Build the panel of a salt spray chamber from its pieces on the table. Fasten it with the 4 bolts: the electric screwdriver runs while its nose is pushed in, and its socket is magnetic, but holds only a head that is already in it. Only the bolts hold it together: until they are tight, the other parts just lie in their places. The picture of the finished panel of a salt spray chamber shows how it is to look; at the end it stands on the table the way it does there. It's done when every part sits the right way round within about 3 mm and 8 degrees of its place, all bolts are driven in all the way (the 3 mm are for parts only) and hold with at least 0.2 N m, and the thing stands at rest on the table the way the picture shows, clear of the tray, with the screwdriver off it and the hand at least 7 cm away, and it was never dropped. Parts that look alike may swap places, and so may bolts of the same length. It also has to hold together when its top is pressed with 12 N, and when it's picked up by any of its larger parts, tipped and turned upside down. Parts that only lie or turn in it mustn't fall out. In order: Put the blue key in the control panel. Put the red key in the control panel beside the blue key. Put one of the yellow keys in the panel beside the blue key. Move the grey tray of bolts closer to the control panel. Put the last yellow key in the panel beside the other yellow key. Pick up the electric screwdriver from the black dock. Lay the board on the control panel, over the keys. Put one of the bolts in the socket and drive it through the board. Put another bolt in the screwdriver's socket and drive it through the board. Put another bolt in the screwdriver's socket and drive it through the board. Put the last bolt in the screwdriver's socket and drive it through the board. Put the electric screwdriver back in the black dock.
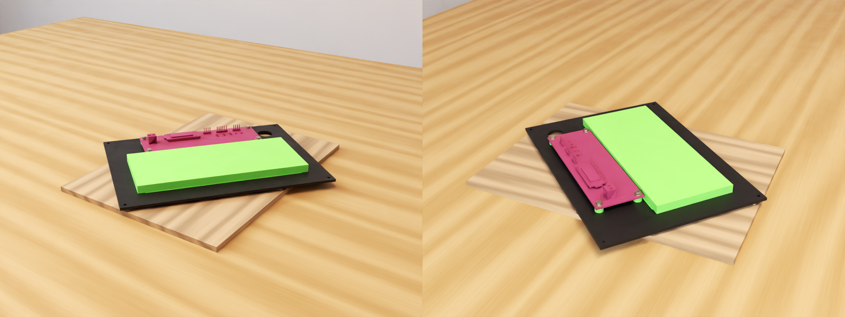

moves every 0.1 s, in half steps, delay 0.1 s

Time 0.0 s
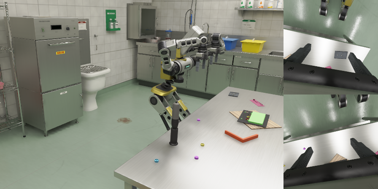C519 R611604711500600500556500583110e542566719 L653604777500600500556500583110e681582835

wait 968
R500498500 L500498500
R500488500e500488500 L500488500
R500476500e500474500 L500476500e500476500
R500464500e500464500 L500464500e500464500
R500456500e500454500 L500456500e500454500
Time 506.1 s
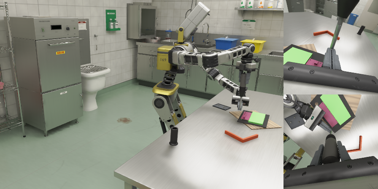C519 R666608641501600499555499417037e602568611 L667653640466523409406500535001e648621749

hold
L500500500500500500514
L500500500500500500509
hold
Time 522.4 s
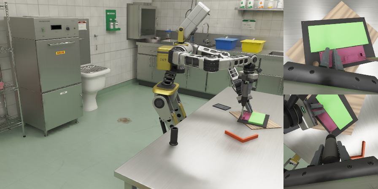C519 R671624639500600500555500417037e605574612 L694665658536582456423500436010e663587745

R500500500
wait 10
R500494500
R500490500
R500490500
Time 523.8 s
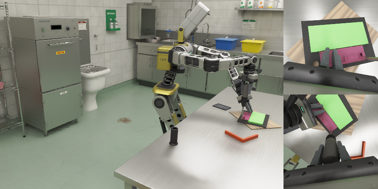C519 R671625639500600500555500417037e605574612 L694665658536582456423500436010e663587745

hold
R498498499
R498500499
R500502500
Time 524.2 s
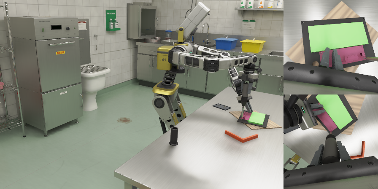C519 R671624639500600500555500417037e604574612 L694665658536582456423500436010e663587745

R500504500
R500502500
hold
hold
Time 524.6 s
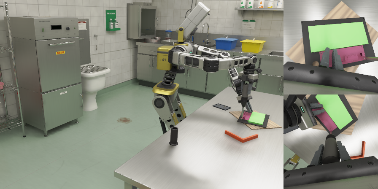C519 R671625639500600500555500417037e604574612 L694665658536582456423500436010e663587745

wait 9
R502498501
hold
R500500500
R500502500
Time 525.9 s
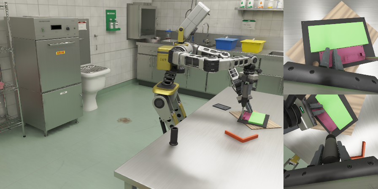C519 R672625639500600500555500417037e605575612 L694665658536582456423500436010e663587745

R500502500
R500500500
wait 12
R500496500
R500494500
hold
R499494502
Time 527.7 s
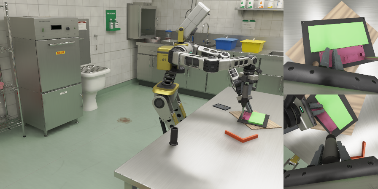C519 R672626639500600500555500417037e605575612 L694665658536582456423500436010e663587745

R497498501
hold
R500500500
R500500500
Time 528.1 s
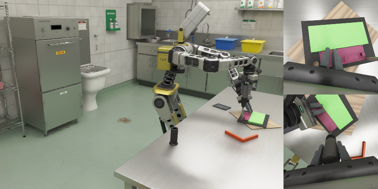C519 R671626639500600500555500417037e604575612 L694665658536582456423500436010e663587745

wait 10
R500500500
R500504500
R499508502
hold
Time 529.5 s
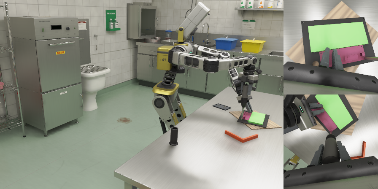C519 R671626639500600500555500417037e604575612 L694665658536582456423500436010e663587745

R500508500
hold
R500508500
hold
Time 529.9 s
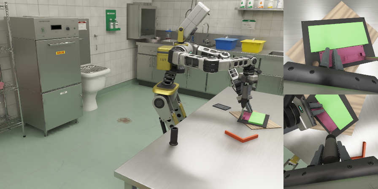C519 R671627639500600500555499417037e604575612 L694665658536582456423500436010e663587745

hold
hold
hold
L500500500
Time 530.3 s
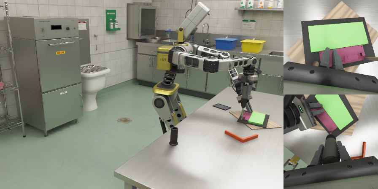C519 R671627639500600500555499417037e604575612 L694665658536582456423500436010e663587745

R498508499
L500504500
L500506500
R500508500 L500510500
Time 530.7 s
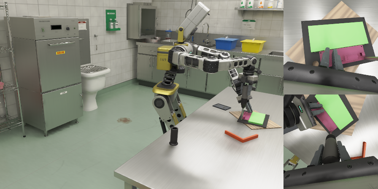C519 R671627639501600500555499417037e604575612 L694665658536582456423500436010e663587745

L500512500
R500508500 L500512500
L501508498
R500508500
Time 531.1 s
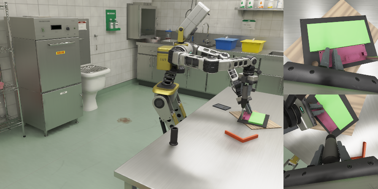C519 R671627639501600500555499417037e604576612 L694668658536582456423500436010e663589745

hold
R500510500
hold
hold
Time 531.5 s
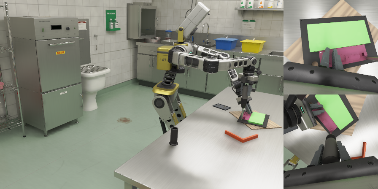C519 R671628639501600499555499417037e604576612 L694668658537582456423500436010e663589745

hold
hold
hold
hold
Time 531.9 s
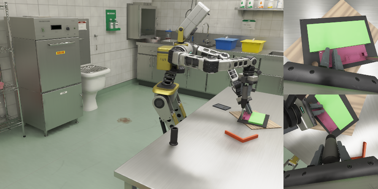C519 R671628639501600499555499417037e604576612 L694668658537582456423500436010e663589745

R498508499
hold
hold
R501508498
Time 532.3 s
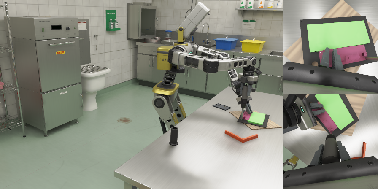C519 R671628639501600499557499418037e604576612 L694667658537582455423500436010e663589745

hold
hold
R500510500
hold
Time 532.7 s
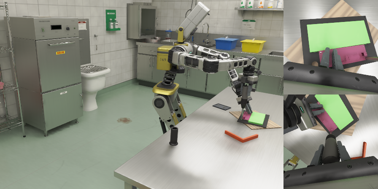C519 R671628639501600500556499417037e604576612 L694667658537582455423500436010e663589745

hold
hold
hold
hold
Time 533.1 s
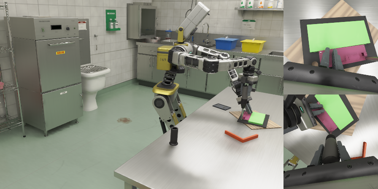C519 R671628639501600499555499417037e604576612 L694667658537582455423500436010e663589745

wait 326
R500506500
R501502498 L499508502
R501498498
R501494498
R500490500
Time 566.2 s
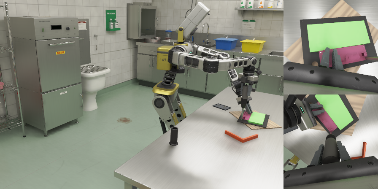C519 R671627639500600500555500417037e604575612 L694667658537582455423500436010e663589745

R500486500
R500480500
R500478500
R502478501 L499506502
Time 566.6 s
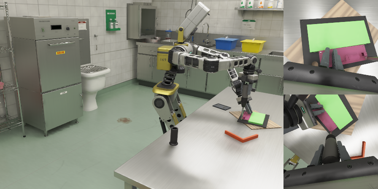C519 R671625639500600500555500417037e604575612 L694667658537582455423500436010e663589745

R502472501 L499498502
R500466500 L493488507502498504500
R498456499 L479474524507498507500
R500458500 L458472544514498512500
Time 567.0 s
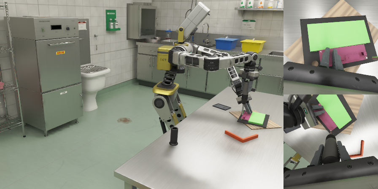C519 R671619639500600500555500417037e605571612 L693666659535583457424499436010e664586747

R502474501 L435486567523498520500
L420498581529496525500e515466532
L419502587531496526500
L418504589531496526500
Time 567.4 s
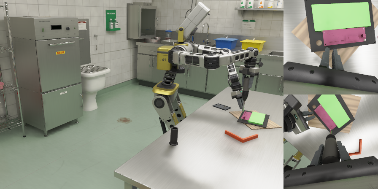C519 R672614639500600500555500417037e605570613 L678663674523593473425499434010e668579754

L419504587530496527500
L423506581530496527500
L433512570526496522500e503496509
L448518552520498516500
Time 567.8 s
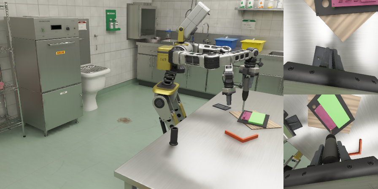C519 R672614639500600500555500417037e605570613 L663664690507599491427499432010e669578759

L472518527
L492514509
hold
hold
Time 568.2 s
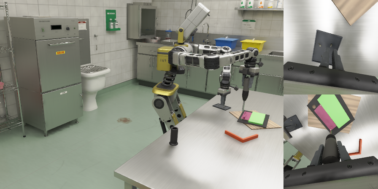C519 R672614639500600500555500417037e605571613 L656667697500600500428500431010e669578759

L498500499
hold
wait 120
L499506502
L501514503
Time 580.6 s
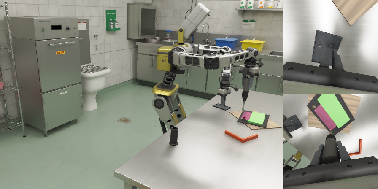C519 R672615639500600500555500417037e605571613 L656667696500600500428500431010e669579759

L501522503
L499524502
L500518500
L500510500
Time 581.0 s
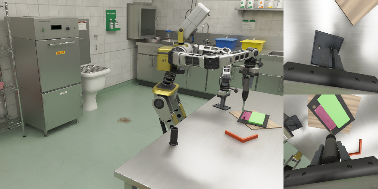C519 R672615639500600500555500417037e605571613 L656672697500600500428500431010e669581758

L500504500
hold
L500502500500500500497
hold
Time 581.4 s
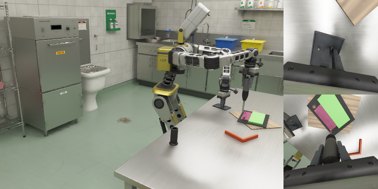C519 R672614639500600500555500417037e605571613 L656673697500600500428500431010e669582758

L500502500500500500497
hold
hold
hold
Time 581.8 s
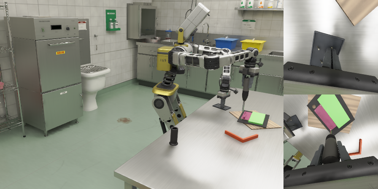C519 R672614639500600500555500417037e605571613 L656673697500600500428500431002e669582758

hold
L500500500500500500505
hold
hold
hold
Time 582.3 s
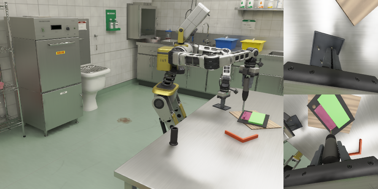C519 R672614639500600500555500417037e605571613 L656673697500600500428500431002e669582758

hold
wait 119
L500500500500500500490
R501496506 L499496502
R503494517 L499490502
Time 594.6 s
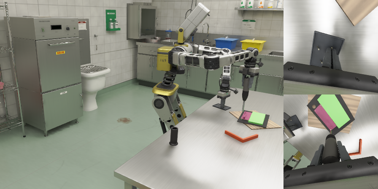C519 R672615639500600500555500417037e605571613 L656673697500600500428500431002e669582758

R509490537 L502476497494504501500
R517488557 L508462491487510501500
R523484573 L518460484473520501500
R526482583 L527466475459532503500
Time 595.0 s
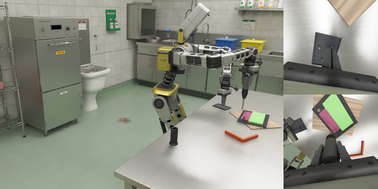C519 R674613648500600500555500417037e609570616 L658667695499600493424495435002e669579761

R526482583 L531470473451538505500
R523484576 L532470471449540504500
R517486560502500501500 L530470470447540503500
R511490541 L530474470447540500500
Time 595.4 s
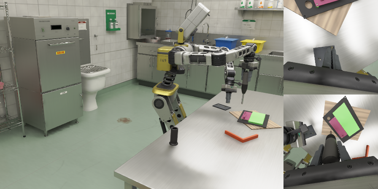C519 R679610666500600500555500417037e618568627 L664660689490591459410474465002e671581776

R505494521500500500500 L535478470445536496500
R503496507 L536484472444534493500
L538490473443530488500
L541496472441526484500
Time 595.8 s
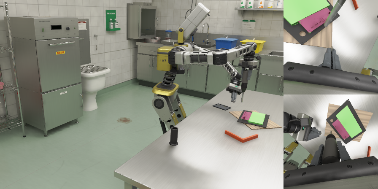C519 R681609670500600500555500417037e621567631 L672656683477568431405470502002e667594787

L541500472440524481500
L538504473440524481500
L531502473446520483500
L520500470456516487500
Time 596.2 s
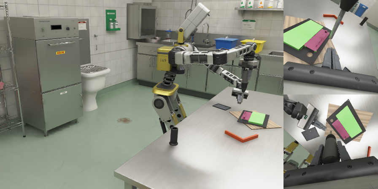C519 R681609669500600500555500417037e621567631 L681656676469533411405491530002e656619781

L507498471472510491500
L499500477
L499498487
L499498494
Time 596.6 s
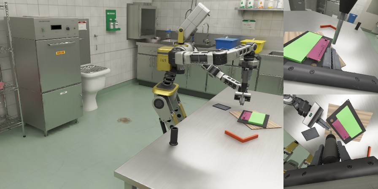C519 R681609669500600500555500417037e621567631 L682656671466523409406499535002e655621773

hold
hold
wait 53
L498502499
L497502498
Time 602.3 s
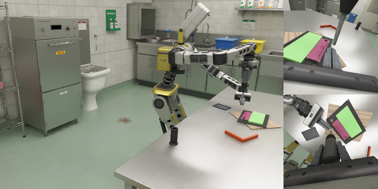C519 R681609669500600500555500417037e621567631 L682656671466523409406499535002e655621773

L495502494
L492500490
L491498492
L492498494
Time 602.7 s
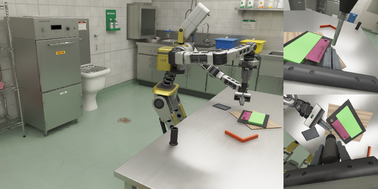C519 R681609669500600500555500417037e621567631 L681656670466523409406499535002e654622772

L497496498
L498492499
L500492500498500499500
L500494500
